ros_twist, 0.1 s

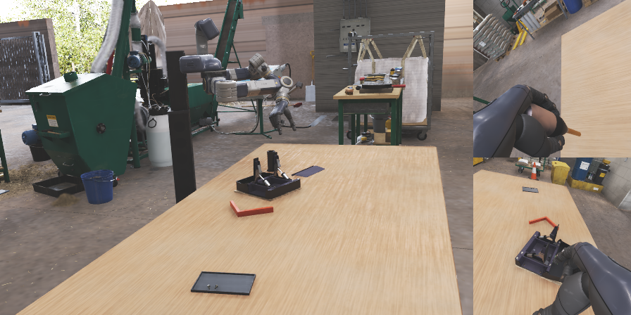R 387 -527 219, 27 -29 -92, -73 -68 0, 59, tips 15 -4 124, 15 97 125, 6 43 74, -10 40 66, -21 39 60. L 443 52 300, 0 -1 -100, -100 0 0, 28, tips 14 -23 124, 23 -66 126, 7 -66 126, -10 -43 56, -22 -42 51. Base. Camera 67 -2479 580, 4 97 -23, 100 -6 -6

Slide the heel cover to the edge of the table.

right_twist: {linear: {x: -0.002, y: -0.003, z: -0.001}, angular: {x: 0.00, y: 0.00, z: 0.00}}
right_gripper: {position: 0.059}
right_thumb: {thumb_x: 0.000, thumb_y: 0.000, thumb_z: 0.000}
right_index: {index_x: 0.000, index_y: 0.000, index_z: 0.000}
right_middle: {middle_x: 0.000, middle_y: 0.000, middle_z: 0.000}
right_ring: {ring_x: 0.000, ring_y: 0.000, ring_z: 0.000}
right_little: {little_x: 0.000, little_y: 0.000, little_z: 0.000}
left_twist: {linear: {x: -0.002, y: -0.004, z: 0.001}, angular: {x: 0.00, y: 0.00, z: 0.00}}
left_gripper: {position: 0.012}
left_thumb: {thumb_x: 0.000, thumb_y: 0.000, thumb_z: 0.000}
left_index: {index_x: 0.000, index_y: 0.000, index_z: 0.000}
left_middle: {middle_x: 0.000, middle_y: 0.000, middle_z: 0.000}
left_ring: {ring_x: 0.000, ring_y: 0.000, ring_z: 0.000}
left_little: {little_x: 0.000, little_y: 0.000, little_z: 0.000}
cmd_vel: {linear: {x: 0.083, y: 0.198}, angular: {z: 0.13}}
